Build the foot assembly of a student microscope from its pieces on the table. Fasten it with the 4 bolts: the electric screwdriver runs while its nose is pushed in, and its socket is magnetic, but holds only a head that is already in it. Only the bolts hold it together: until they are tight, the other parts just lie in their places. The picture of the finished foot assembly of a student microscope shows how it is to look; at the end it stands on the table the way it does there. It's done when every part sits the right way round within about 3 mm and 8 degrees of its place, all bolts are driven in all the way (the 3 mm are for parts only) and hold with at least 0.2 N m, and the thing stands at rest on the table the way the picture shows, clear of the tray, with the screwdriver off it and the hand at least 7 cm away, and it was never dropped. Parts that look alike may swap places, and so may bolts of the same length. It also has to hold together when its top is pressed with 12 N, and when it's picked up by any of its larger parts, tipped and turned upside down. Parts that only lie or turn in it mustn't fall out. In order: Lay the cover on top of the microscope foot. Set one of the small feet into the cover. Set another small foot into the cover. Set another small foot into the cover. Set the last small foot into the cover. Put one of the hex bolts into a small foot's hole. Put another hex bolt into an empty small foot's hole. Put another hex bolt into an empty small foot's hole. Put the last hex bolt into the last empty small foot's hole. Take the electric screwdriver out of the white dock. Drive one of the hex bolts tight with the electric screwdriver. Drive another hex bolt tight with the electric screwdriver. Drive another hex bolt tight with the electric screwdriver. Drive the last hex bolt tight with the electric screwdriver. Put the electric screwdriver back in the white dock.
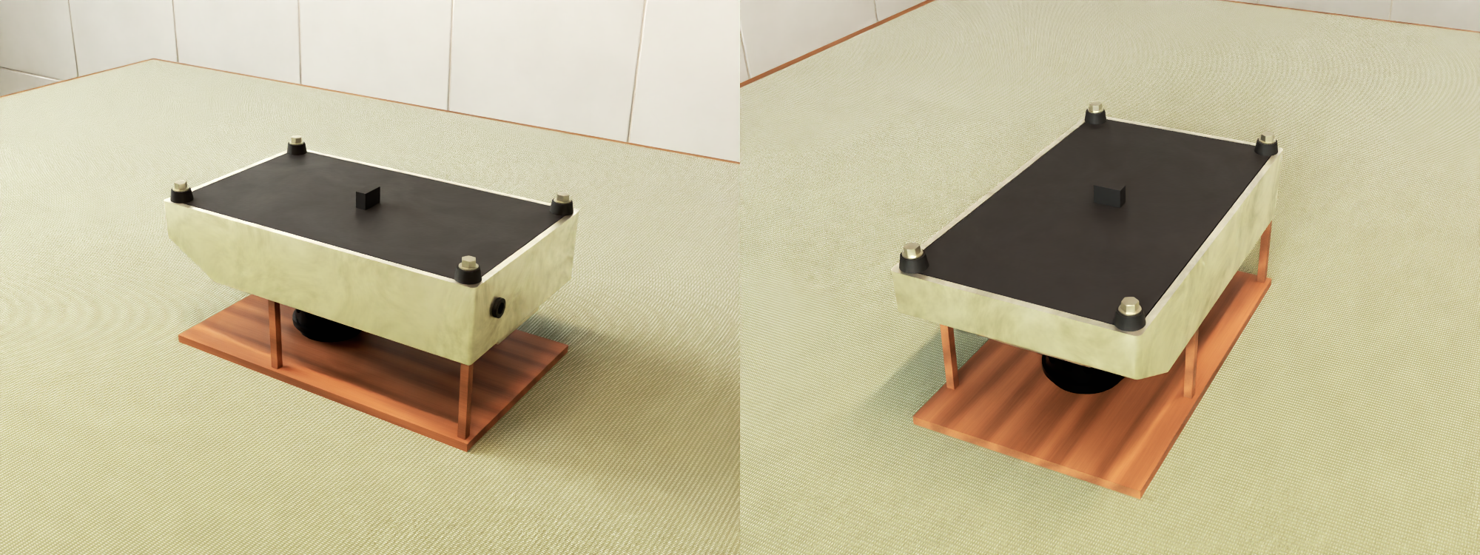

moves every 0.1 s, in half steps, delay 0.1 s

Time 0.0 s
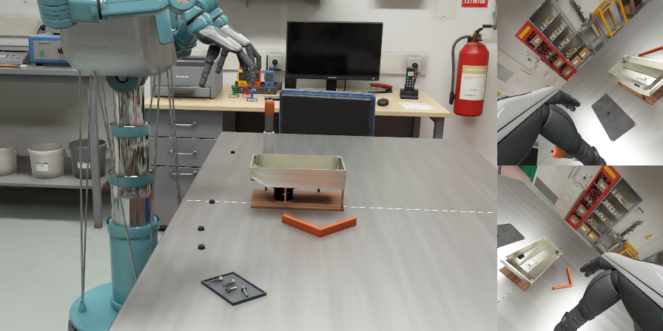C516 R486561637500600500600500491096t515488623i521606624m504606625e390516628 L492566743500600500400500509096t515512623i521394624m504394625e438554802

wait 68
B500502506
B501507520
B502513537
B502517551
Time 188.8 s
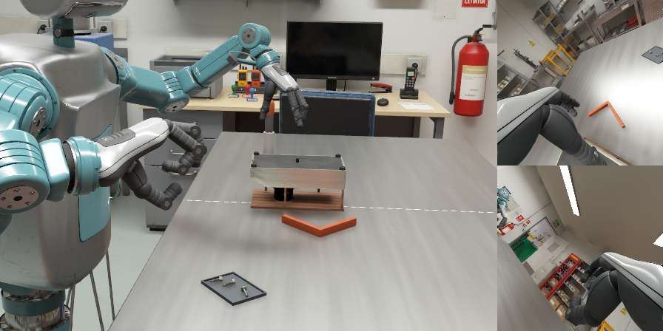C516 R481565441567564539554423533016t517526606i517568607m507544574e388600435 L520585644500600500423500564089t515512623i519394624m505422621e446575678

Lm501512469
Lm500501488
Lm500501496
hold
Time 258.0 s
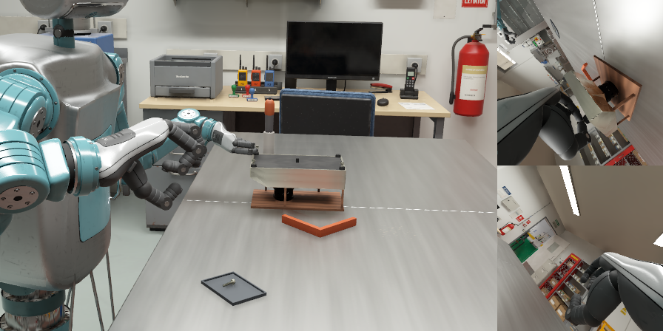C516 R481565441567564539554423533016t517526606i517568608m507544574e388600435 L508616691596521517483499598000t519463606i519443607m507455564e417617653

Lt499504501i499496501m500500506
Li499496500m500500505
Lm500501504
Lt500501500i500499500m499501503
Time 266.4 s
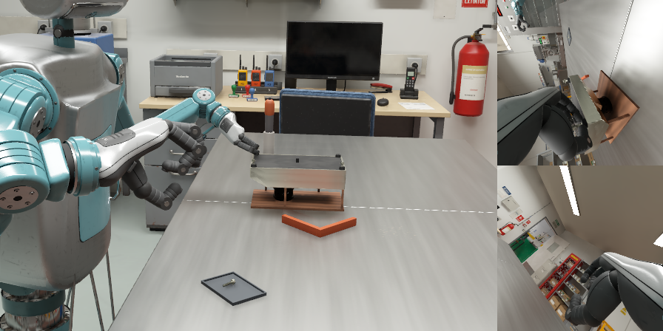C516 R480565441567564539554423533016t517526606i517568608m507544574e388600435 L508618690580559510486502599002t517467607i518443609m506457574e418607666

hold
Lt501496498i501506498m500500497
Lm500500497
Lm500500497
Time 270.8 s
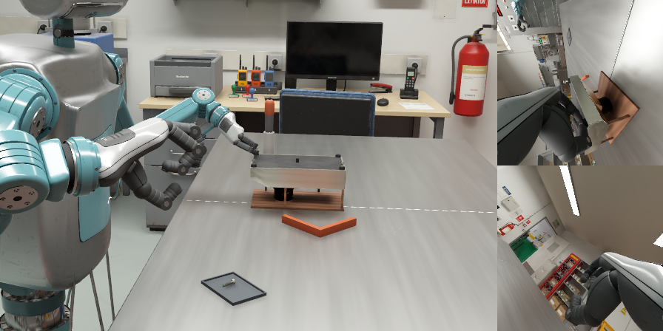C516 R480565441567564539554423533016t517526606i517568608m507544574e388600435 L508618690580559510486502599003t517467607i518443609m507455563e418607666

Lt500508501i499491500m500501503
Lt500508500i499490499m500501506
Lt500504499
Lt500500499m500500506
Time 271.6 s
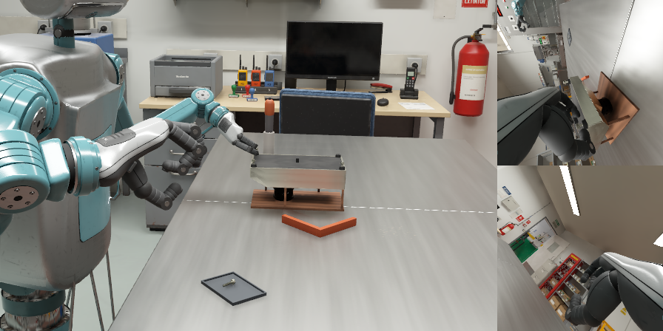C516 R481565441567564539554423533016t517526606i517568608m507544574e388600435 L507618690580559510486502599015t517475606i517432608m507456573e417607666

L478458497m500500501
L483458498
L487468500
L493484500
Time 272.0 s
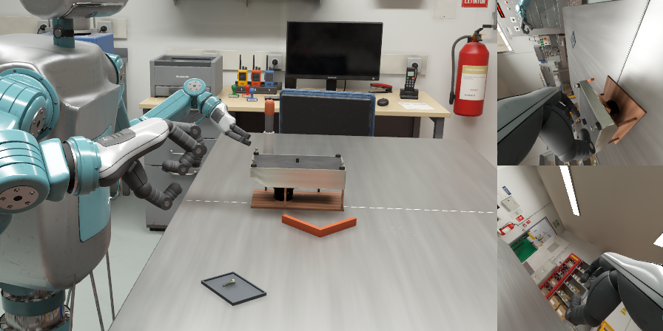C516 R481565441567564539554423533016t517526606i517568608m507544574e388600435 L502610689580559510486502599015t517475606i517432608m507456574e414606667

hold
hold
L502500499
hold
L500500500
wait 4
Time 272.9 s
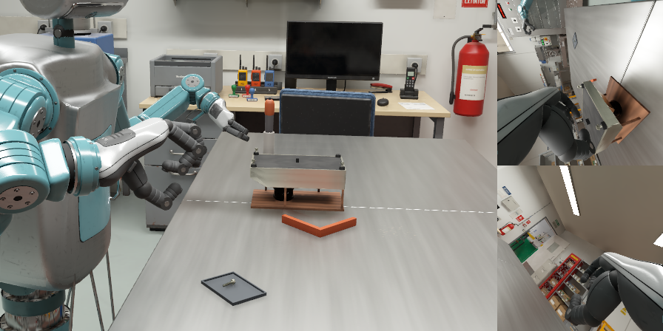C516 R481565441567564539554423533016t517526606i517568608m507544574e388600435 L501608689580559510486502599015t517475606i517432608m507456574e413606667

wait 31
R502506509498496501500i500499500
R506518528495486506500t500503499i501497499m500500498
R509528548493478510500t500506498i501494498m500500497
R513536560490472513500t501510497i502490496m500500497
R514540567490468513500i501492497m500500497
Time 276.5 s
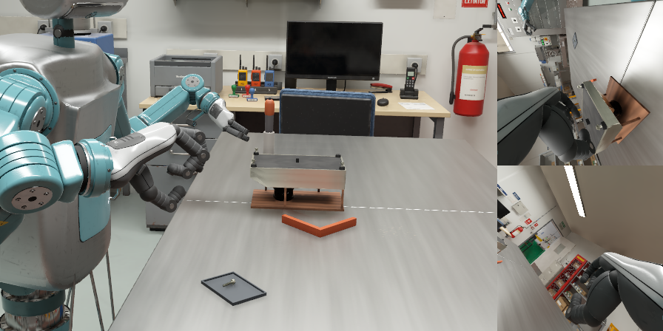C516 R481568446561567542554426540012t517528606i518566607m507544573e389599433 L501608689580559510486502599015t517475606i517432608m507456574e413606667

R515544572487466513500t500497502i499503502m500500502
R514546575487466513500t500495503i499506504e525470476
R511544574485466514500m500500502
R510544576485466514500t500499501i500501501m500500502
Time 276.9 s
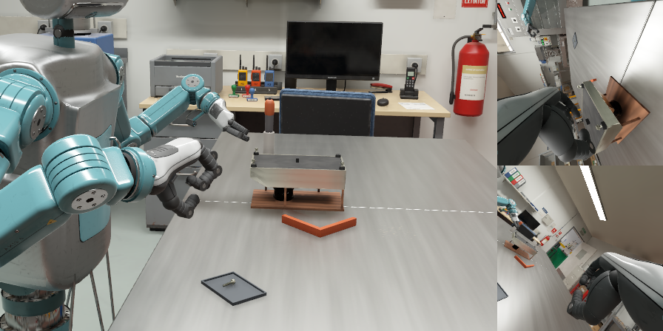C516 R484577461543576548549435558008t518531606i518563607m507543573e394594429 L501608689580559510486502599015t517475606i517432608m507456574e413606667

R513546576486466511500
R514546575484466509500t500501499i500498499
R514546575484466509500t500501500i500499500
R514548575483466508500i500499500
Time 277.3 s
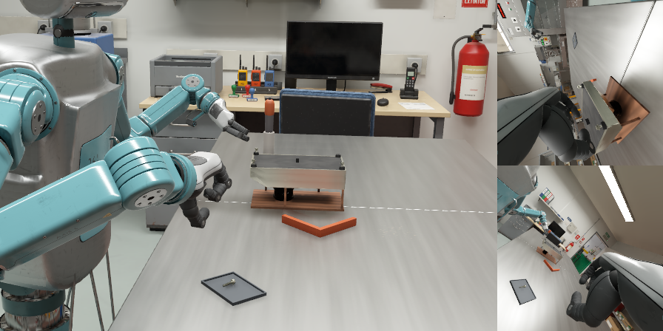C516 R486587477524585548538447576009t518530607i518564608m507543574e403586424 L501608689580559510486502599015t517475606i517432608m507456574e413606667

R516548573483466508500t500504499i500497499m500500498
R516546573482466506500t500507497i501494497m500500497
R515546576482466503500t501511495i502490495m500500497
R514546577482466503500t500508497i501493497m500500497
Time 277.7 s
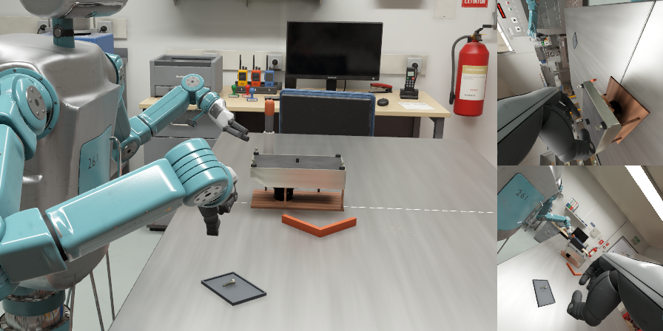C516 R488598492507591540520459589004t518533605i518561607m507543573e420585425 L501608689580559510486502599015t517475606i517432608m507456574e413606667

R511546577482466503500m500500497
R511546577481466502500t499493504i499506504m499500502
R511546577480466500500m499500502
R511546577482466499500
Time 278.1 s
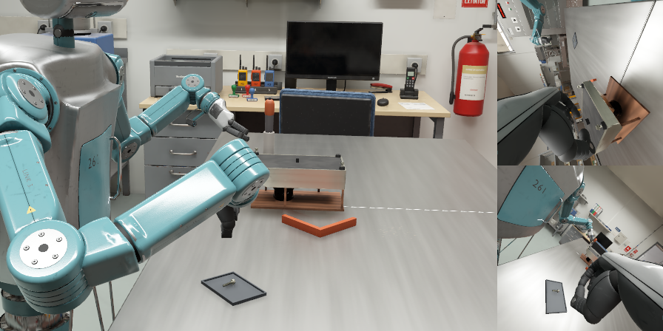C516 R490608508496596529498471596000t518540603i519555605m507543570e439593437 L501608689580559510486502599015t517475606i517432608m507456574e413606667

R509546578480466497500m500500502
R511548580481466495500
R511546580482466493500m500500502
R508550577482468493500
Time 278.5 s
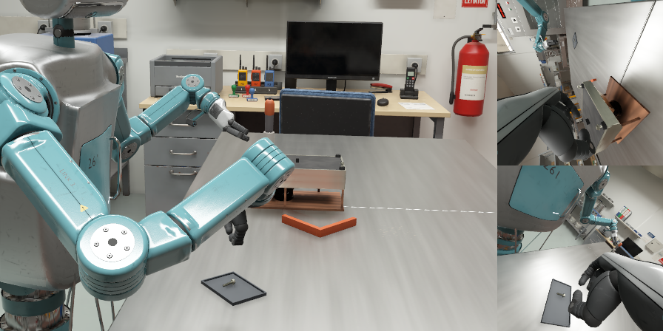C516 R492618524492599513473485595004t517533606i518561608m506543573e454596452 L501608689580559510486502599015t517475606i517432608m507456574e413606667

R506558574482468493500
R502564559486472495500
R495562534490482497500
R494548512
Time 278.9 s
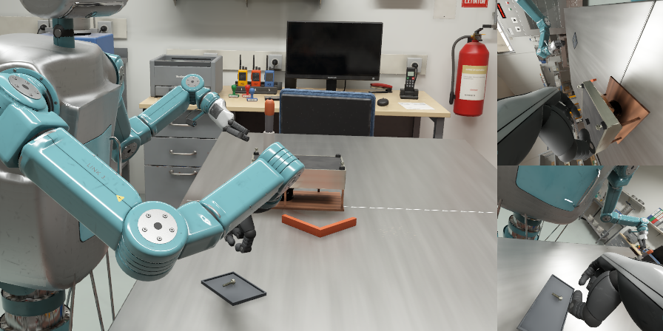C516 R494630538494600500452497588005t517533607i518561608m506543574e464596469 L501608689580559510486502599015t517475606i517432608m507456574e413606667

R497526502499498498500
hold
hold
hold
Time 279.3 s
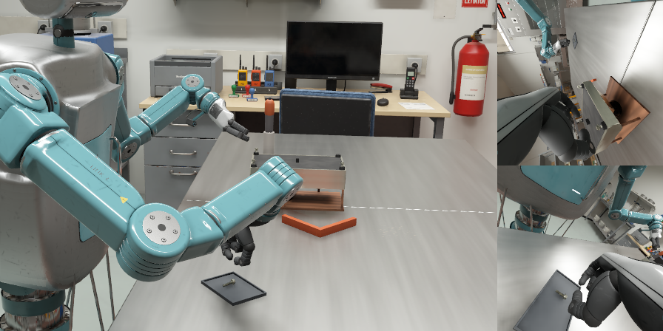C516 R493637540495600497449500586005t517533607i518561608m506543574e463598471 L501608689580559510486502599015t517475606i517432608m507456574e413606667

hold
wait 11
R498506497
R495520494
R493532490
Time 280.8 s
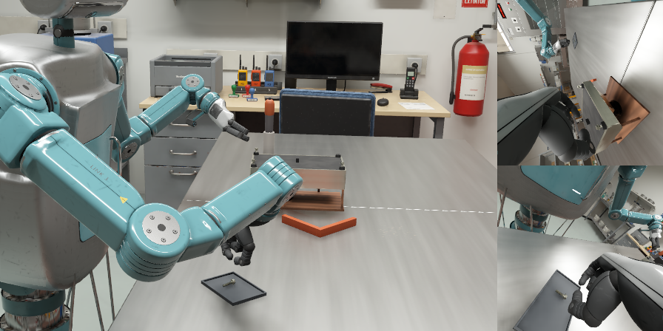C516 R493637540495600497449500586005t517533607i518561608m506543574e463598471 L501608689580559510486502599015t517475606i517432608m507456574e413606667

R492536489500498500500
R491534492
R495526494
R498522497
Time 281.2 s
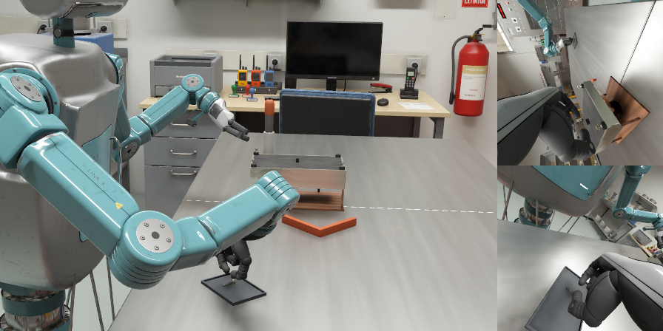C516 R491644538495600497448500585005t517533607i518561608m506543574e460601470 L501608689580559510486502599015t517475606i517432608m507456574e413606667

R499520498
R500516500
R500508500
hold
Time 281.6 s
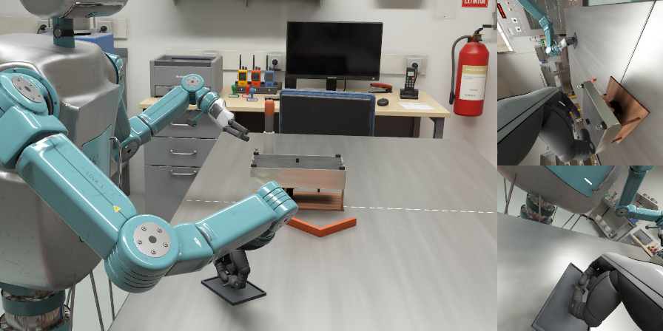C516 R491648537495600497448500585005t517533607i518561608m506543574e459602470 L501608689580559510486502599015t517475606i517432608m507456574e413606667

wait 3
R500502500
hold
hold
R500504500
R500502500
Rt500503500i500497500
Rt500502499i500499499
Rt500504499i500497499m500500498
Rt501505498i501495498m500500497
hold
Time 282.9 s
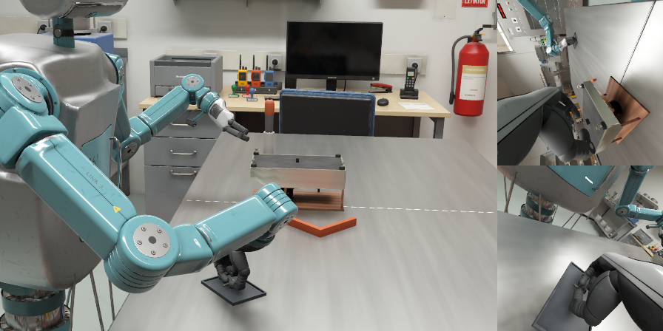C516 R491648537495600497448500585000t518536606i518559607m506543573e459602470 L501608689580559510486502599015t517475606i517432608m507456574e413606667

Rm500500497
Rt500502499i500498499m500500497
R500502500t500502499m500500497
Rt500502499i500498499m500500497
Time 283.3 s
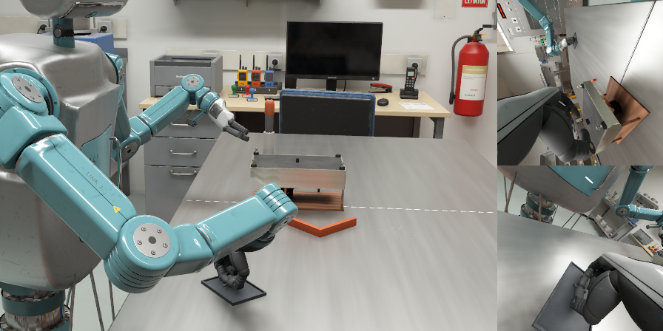C516 R491649537495600497448500585000t518539604i519555606m506543569e459602470 L501608689580559510486502599015t517475606i517432608m507456574e413606667

Ri500498500m500500497
R500502500t500501500m500500497
Rt500500501i500499501m500500497
Rt500501500m500501498
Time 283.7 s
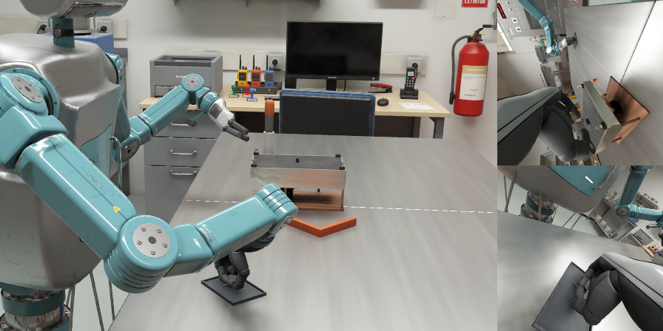C516 R491649537495600497448500585000t518540604i519555606m506543566e459603470 L501608689580559510486502599015t517475606i517432608m507456574e413606667

Rt500503499i500498499
R500502500m500501499
Rt500504499i501497499m500501499
hold
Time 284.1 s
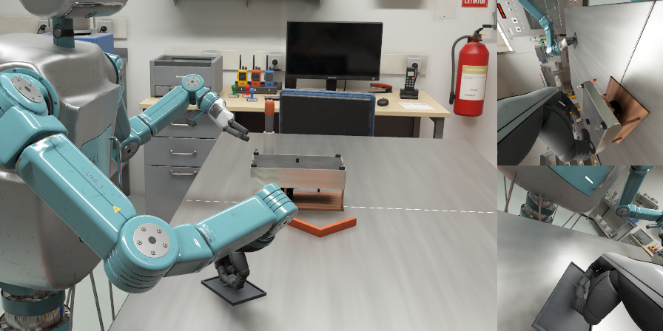C516 R491649537495600497448500585000t518540605i519555606m506544564e459603470 L501608689580559510486502599015t517475606i517432608m507456574e413606667

hold
Rm500500499
Ri500496499
hold
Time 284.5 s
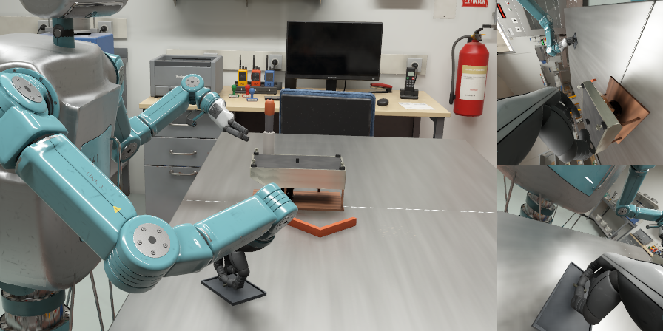C516 R491649537495600497448500585000t518540605i520555606m506545563e459602470 L501608689580559510486502599015t517475606i517432608m507456574e413606667

R500502500
hold
Re487522515
hold
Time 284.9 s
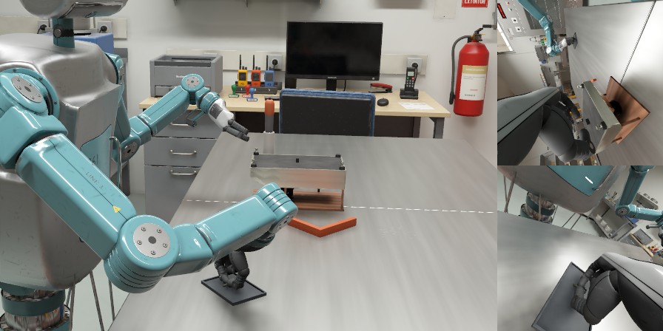C516 R491648537495600497448500585000t518540605i519554607m506545562e459602470 L501608689580559510486502599015t517475606i517432608m507456574e413606667

Rt501504498
hold
hold
hold
